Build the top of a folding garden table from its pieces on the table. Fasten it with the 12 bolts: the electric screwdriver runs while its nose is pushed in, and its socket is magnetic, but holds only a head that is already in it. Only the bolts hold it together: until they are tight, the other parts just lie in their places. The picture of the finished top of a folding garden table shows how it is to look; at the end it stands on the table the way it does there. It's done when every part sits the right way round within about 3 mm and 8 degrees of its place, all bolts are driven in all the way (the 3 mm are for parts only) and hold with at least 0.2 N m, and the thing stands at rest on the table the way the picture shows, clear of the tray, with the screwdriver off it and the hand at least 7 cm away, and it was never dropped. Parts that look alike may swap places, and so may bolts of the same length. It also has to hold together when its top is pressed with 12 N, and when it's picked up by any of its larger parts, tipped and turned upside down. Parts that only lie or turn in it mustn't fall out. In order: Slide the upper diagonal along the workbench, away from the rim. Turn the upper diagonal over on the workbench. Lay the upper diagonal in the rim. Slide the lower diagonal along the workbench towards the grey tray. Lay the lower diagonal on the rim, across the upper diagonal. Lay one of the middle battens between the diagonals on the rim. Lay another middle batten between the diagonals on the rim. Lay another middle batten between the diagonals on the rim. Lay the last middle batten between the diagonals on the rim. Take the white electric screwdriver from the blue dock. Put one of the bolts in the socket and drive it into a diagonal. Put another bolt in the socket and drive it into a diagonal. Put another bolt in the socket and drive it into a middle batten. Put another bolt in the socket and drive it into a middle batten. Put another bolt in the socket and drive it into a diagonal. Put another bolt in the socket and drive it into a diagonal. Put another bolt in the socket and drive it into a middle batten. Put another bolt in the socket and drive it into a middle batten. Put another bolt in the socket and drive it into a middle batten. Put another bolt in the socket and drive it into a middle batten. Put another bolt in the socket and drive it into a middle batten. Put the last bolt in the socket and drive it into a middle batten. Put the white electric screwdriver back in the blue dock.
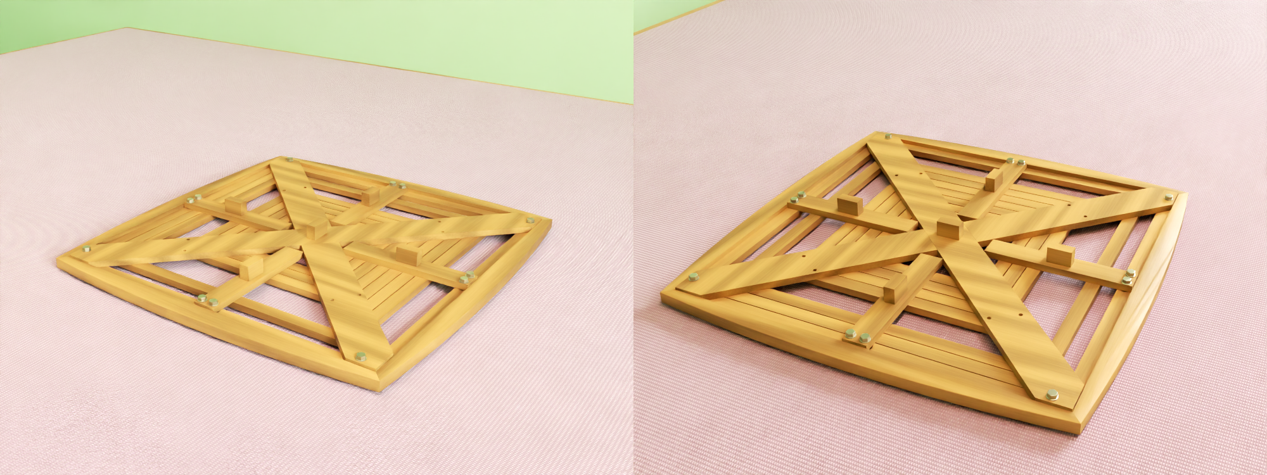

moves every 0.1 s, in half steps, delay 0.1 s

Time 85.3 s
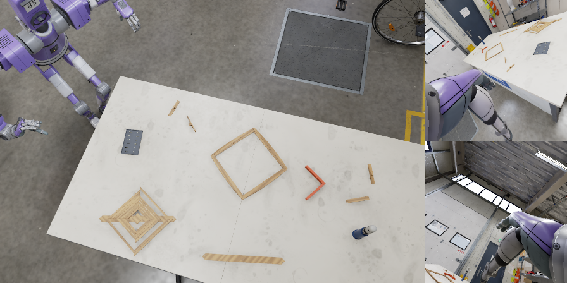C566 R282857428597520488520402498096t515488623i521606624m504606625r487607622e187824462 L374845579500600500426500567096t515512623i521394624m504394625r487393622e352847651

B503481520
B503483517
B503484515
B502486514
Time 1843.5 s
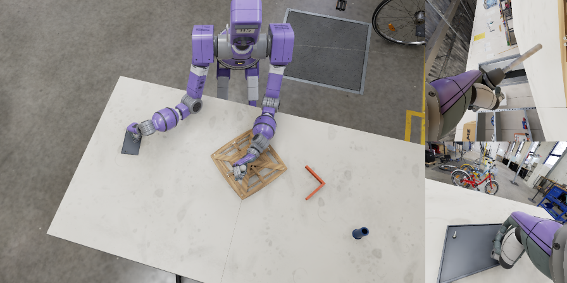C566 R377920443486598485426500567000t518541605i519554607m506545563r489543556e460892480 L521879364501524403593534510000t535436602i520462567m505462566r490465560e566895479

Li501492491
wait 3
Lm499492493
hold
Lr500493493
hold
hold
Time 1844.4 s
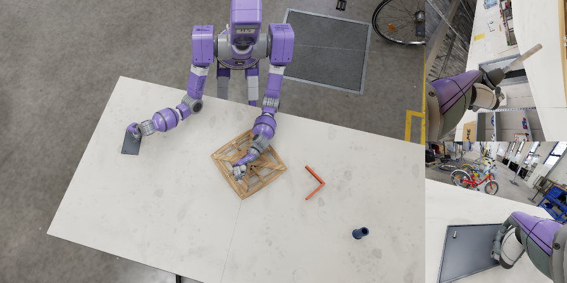C566 R377920443486598485426499567000t518541605i519554607m506545563r489543556e460892480 L521879364501524403593534510000t535436602i520461567m505462566r491465560e566895479

Lm500492494
hold
hold
hold
Lr499492494
hold
hold
hold
hold
hold
hold
hold
hold
Li501492491
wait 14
R501496498 L502496501
R503482495498496499500 L502488501500500500500
R509468486496490503500i501496498 L506478505496500503500e519500498
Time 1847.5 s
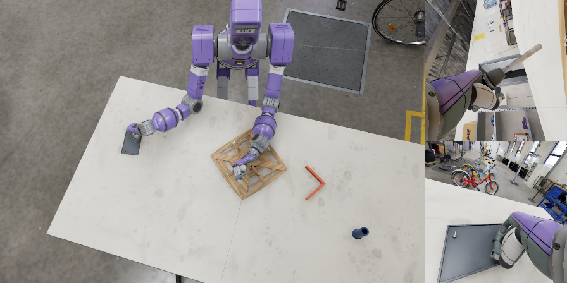C566 R377919442486598485425500566000t518541605i519554607m506545563r489543556e460892479 L521879364501524403593534510000t535436602i520461567m505462566r490465560e566895479

R519464474497480505500 L512474512492502507500r499492494
R527466462496470509500 L517474519486504511500
R530464455493466510500e510512516 L520470523482504514500
R531466453492464507500e493516528 L524466525482504516500
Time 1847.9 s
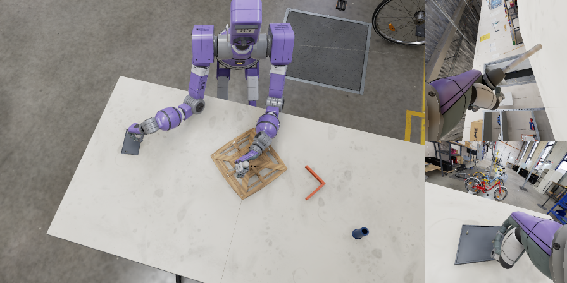C566 R382911435484596479414497551000t518540605i519553607m506545563r489543556e463894481 L524873367498514401591541505000t535436602i520461567m505462566r490465560e575896480

R531466453490462506500e477516535 L526464525482504516500
R532466451490462506500e469514538 L526466525480504515500
R534464452488462506500e474508527 L524466525480504515500
R532464451489462504500 L525468521482504516500e620440471
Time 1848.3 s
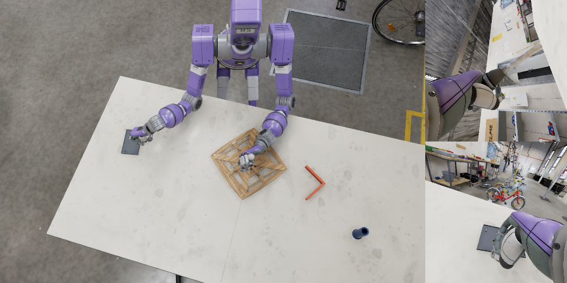C566 R388905426486594470405495530000t518540605i519553607m506545563r489543556e459896486 L528866372495502400587550497000t535436602i520461567m505462566r490465560e587895481

R532462451488462503500 L527470522482504516500
R530462450488464503500 L526468524482504516500
R529464452488464501500 L524466525482504516500
R529464452488462501500 L525460523481504517500
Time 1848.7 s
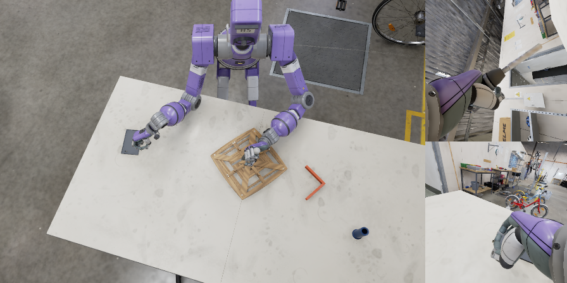C566 R396896413495591459400494501000t518540605i519553607m506545563r489543556e457896487 L534858377493485401579559486000t535436602i520461567m505462566r490465560e609883476

R529464452487462498500 L523462522482504516500
R530464450487462498500 L525462523480504515500
R528464451487464498500 L526464525480504515500
R528466451488464497500 L525466523481504517500
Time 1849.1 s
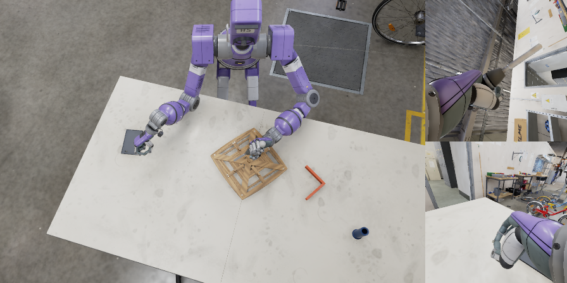C566 R403889403507587452403494475000t518540605i519553607m506545563r489543556e455894484 L539850383492471405572565474000t535436602i520461567m505462566r490465560e613880476

R529466452489462495500 L525466523481504517500
R533472458489464495500 L517470524484502515500
R538482472489464495500 L509472527494496513500
R546492487490464493500 L497480525505490509500
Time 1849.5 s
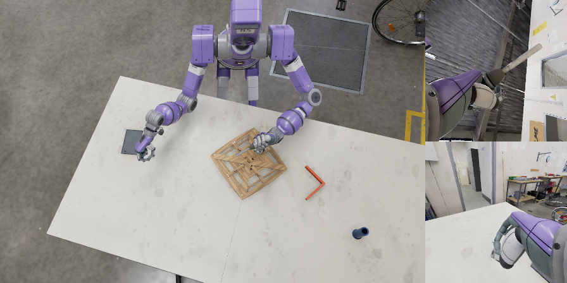C566 R411883394523583449413494451000t518540605i519553607m506545563r489543556e452891481 L543843388495460408564569467000t535436602i520461567m505462566r490465560e615880478

R555502500490462493500 L484492519514488502500m501492493
R561508507491462491500 L476504513519486498500
R562510510491464491500 L473510509522486495500
R562512510492464489500 L473510509524488496500
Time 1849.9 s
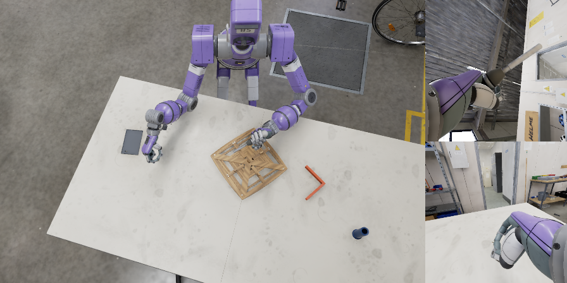C566 R423884395540578453429494430000t518540605i519553607m506545563r489543556e454893485 L540843391505471404567572482000t535436602i520461566m506462566r490465560e608888483

R565512509494462490500 L476510509523488498500
R565512509496462489500 L476510509521488497500m500492494
R565512509496462489500 L475508510521488499500m499492494e445530518
R563510508497464488500 L475508510522488500500
